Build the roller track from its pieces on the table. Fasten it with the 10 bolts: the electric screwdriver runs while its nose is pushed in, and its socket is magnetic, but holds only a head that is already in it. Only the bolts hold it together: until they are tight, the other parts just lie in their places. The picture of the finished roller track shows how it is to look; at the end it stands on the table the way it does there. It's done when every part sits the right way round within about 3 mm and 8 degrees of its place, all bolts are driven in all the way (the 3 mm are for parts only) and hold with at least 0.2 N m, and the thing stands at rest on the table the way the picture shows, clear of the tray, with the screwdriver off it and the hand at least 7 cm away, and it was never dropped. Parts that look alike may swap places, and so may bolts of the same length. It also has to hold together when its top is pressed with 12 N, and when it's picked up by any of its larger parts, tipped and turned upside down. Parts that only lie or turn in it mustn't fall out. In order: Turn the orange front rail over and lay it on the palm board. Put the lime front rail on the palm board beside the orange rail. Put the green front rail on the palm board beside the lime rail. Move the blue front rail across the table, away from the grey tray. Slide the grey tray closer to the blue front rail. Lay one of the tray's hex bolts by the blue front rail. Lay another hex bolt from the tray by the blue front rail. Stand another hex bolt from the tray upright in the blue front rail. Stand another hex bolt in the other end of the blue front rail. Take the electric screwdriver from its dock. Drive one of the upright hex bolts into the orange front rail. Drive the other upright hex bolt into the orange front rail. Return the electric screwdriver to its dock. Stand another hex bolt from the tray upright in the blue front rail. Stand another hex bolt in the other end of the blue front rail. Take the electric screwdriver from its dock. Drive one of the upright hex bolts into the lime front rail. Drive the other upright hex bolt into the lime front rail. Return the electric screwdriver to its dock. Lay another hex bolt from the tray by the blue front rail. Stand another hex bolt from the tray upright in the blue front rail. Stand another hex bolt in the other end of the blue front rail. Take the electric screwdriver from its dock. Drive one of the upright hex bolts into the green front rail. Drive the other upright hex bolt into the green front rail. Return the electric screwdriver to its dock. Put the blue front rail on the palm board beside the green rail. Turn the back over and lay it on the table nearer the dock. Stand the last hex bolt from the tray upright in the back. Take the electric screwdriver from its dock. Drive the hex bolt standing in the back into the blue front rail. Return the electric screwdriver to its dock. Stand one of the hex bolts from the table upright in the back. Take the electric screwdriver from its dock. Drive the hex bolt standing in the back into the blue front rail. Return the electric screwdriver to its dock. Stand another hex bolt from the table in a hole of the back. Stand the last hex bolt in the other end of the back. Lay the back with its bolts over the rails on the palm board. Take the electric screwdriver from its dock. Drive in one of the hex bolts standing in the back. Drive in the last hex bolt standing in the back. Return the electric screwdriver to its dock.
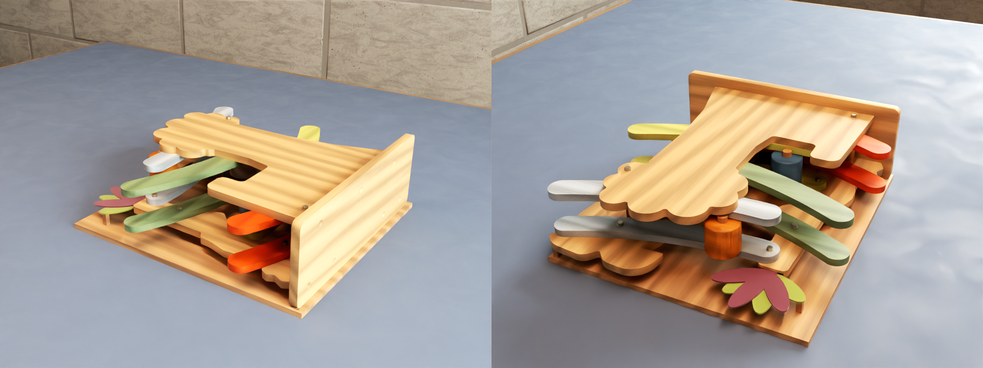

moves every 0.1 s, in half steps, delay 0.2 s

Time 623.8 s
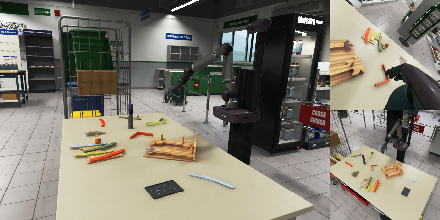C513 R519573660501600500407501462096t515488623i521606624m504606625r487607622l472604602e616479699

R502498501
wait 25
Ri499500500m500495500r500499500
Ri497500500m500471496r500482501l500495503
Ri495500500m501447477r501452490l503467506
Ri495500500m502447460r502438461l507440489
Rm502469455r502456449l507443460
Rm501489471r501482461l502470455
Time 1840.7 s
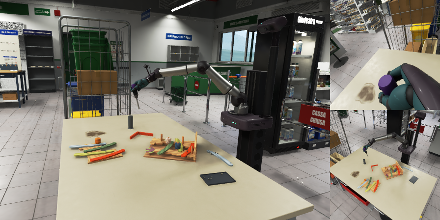C513 R442559688448564443435514575004t516540622i523558624m506559624r490543556l478542551e571511669

R578490417502456482500
R584496412502454482500t502507498
R588498410501454484500
R590500411500452486500
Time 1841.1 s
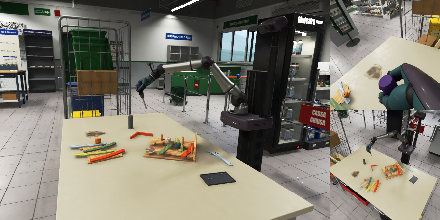C513 R455558673472569433420522556004t516540622i523558624m506559624r490543556l478542551e578504669

R589502412499454487500
R588506414499452487500
R588508414499452487500
R591506416499452490500
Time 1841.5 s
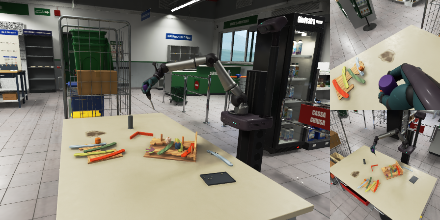C513 R471558658496570429410528533003t516540622i523558624m506559624r490543556l478542551e584498668

R597506418498452492500m500496498
R602504421497452493500
R604506422496452492500
R604508422496452492500
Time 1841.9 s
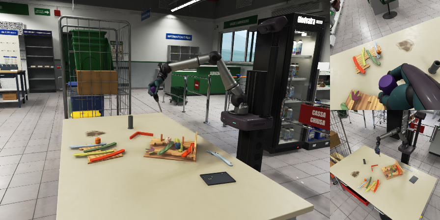C513 R488560644520569430406533506003t516540622i523558624m506559624r490543556l478542551e590495668

R605508421494454494500
R605508421494454494500
R605504421493454496500
R604508422493452496500
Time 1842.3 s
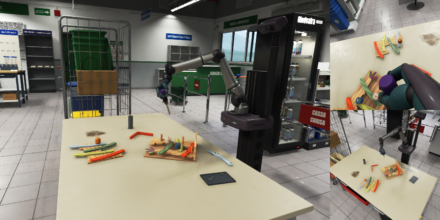C513 R507561630541566436409536480003t516541622i523558624m506559624r490543556l478542551e595491667

R603510427491452496500
R603516431491452496500
R602518436489454498500
R604520437489454498500e507496486
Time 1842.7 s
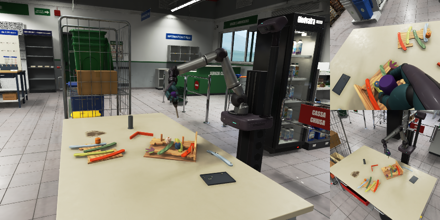C513 R525563617559562447420537453003t516541622i523558624m506559624r490543556l478542551e598490666

R604520437488454497500
R601518434488454497500
R598518435485456497500
R594520440485456497500
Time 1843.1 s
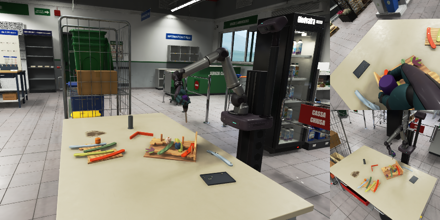C513 R543567606572557461436533431003t516541622i523558624m506559624r490543556l478542551e599489664

R594524444483456496500
R593528449483456496500
R593530449483456496500
R592534451481458497500i500497500
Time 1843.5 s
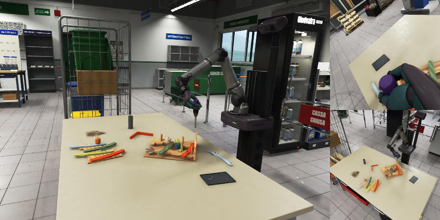C513 R557570597581553475455528415003t516541622i523558624m506559624r490543556l478542551e597490662

R588536453481458497500
R582540458479458496500i499496499
R575542463479458496500i499495498
R564544468477460495500
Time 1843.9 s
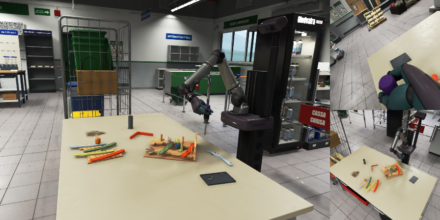C513 R575577588587549492482517403004t516541622i524559625m506559624r490543556l478542551e590495659

R555546471479464496500i500496499
R544546476482470495500
R535544483485476497500
R524538489489482498500i499496499
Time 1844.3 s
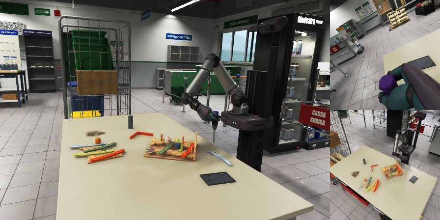C513 R585586583588546506504505400003t517541622i524558624m506559624r490543556l478542551e580502654

R513532494
R506522499496494499500
R503514502497498501500
Rt502507498
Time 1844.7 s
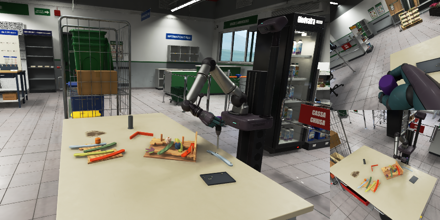C513 R588592582588545511513500401003t517541622i523558625m506559624r490543556l478542551e574508651

hold
hold
hold
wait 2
R502498501
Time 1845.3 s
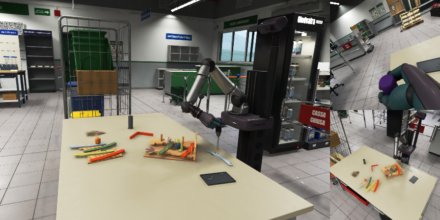C513 R588593582588546511513499401003t517541623i523559625m506559624r490543556l478542551e574509651

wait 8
Ri499495499
hold
R499498504501500503500
R495504508501500506500
R491508513502500508500
R492512512502502508500
R496510509
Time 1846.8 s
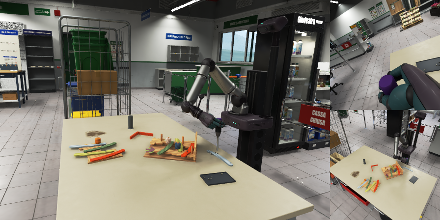C513 R587594582587548512513501401003t517540623i523559625m506559624r490543556l478542551e574508651

R501508506
R502506504t501508498
hold
Rt501508497
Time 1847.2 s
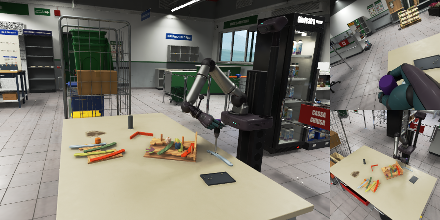C513 R587596583586549511512501401004t517540623i523559625m506559624r490543556l478542551e574508652

hold
hold
hold
Rt501507498
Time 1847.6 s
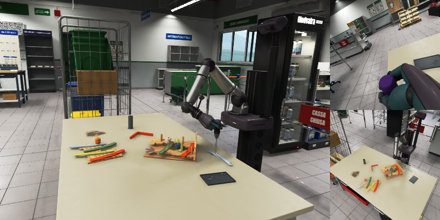C513 R587596583586549511512501401003t516541622i523559625m506559624r490543556l478542551e574508652

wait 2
R501498503497498501500m499497499
R499500502
R499504502
R500504500500500500500m500497499
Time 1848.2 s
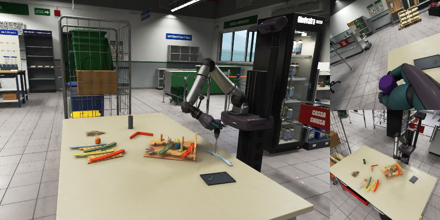C513 R587596583586549511513501401003t516540623i523558625m506559624r490543556l478542551e574509652

R502504501
R501504498502500501500
R505506492506500502500
R507508483511500505500
